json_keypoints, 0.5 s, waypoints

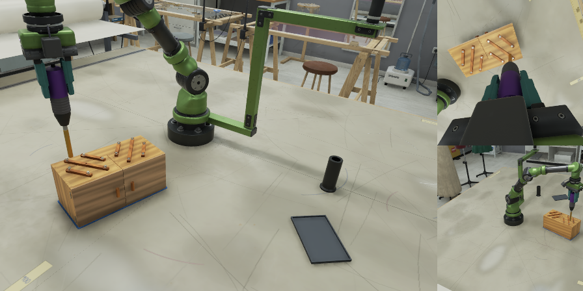R 476 -18 1072, 1 2 -100, 90 -43 0, 37. Camera 879 607 1348, -75 -42 -51, -52 85 6
{"arm": {"points": [475.4, -20.7, 1192.2, 450.6, -5.8, 1072.3, 501.9, -30.1, 1072.2]}}

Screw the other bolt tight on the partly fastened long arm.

{"arm": {"points": [477.7, -29.6, 1192.9, 457.5, -17.1, 1072.9, 499.8, -37.2, 1072.9]}}
